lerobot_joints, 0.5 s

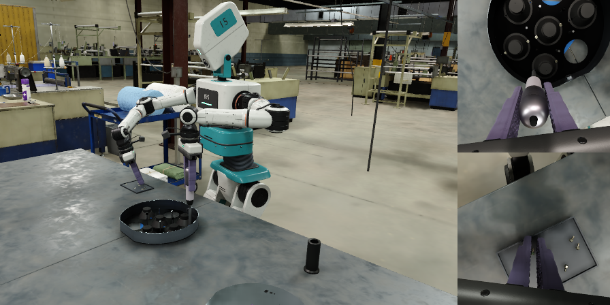R joints 75 31 -96 80 -82 82 65, 428 -146 778, -32 11 -94, 31 95 0, 10. L joints 92 75 -91 111 -89 91 31, 404 374 929, 0 1 -100, -10 -100 -1, 36. Torso joints 358. Base. Camera 932 1530 1409, -49 -83 -27, -86 50 3
{"right_j1.pos": 74.7, "right_j2.pos": 31.1, "right_j3.pos": -96.2, "right_j4.pos": 79.8, "right_j5.pos": -81.9, "right_j6.pos": 81.9, "right_j7.pos": 64.8, "right_grip.pos": 8, "left_j1.pos": 91.9, "left_j2.pos": 74.7, "left_j3.pos": -91.3, "left_j4.pos": 110.8, "left_j5.pos": -89.2, "left_j6.pos": 91.1, "left_j7.pos": 30.8, "left_grip.pos": 28, "t1.pos": 358.2, "forward.pos": 0.0, "left.pos": 0.0, "turn_left.pos": 0.0}

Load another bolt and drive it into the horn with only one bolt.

{"right_j1.pos": 74.5, "right_j2.pos": 31.1, "right_j3.pos": -96.2, "right_j4.pos": 79.6, "right_j5.pos": -81.9, "right_j6.pos": 81.7, "right_j7.pos": 64.7, "right_grip.pos": 8, "left_j1.pos": 91.8, "left_j2.pos": 76.0, "left_j3.pos": -91.1, "left_j4.pos": 111.4, "left_j5.pos": -88.8, "left_j6.pos": 90.2, "left_j7.pos": 30.1, "left_grip.pos": 0, "t1.pos": 358.0, "forward.pos": 0.0, "left.pos": 0.1, "turn_left.pos": 0.0}
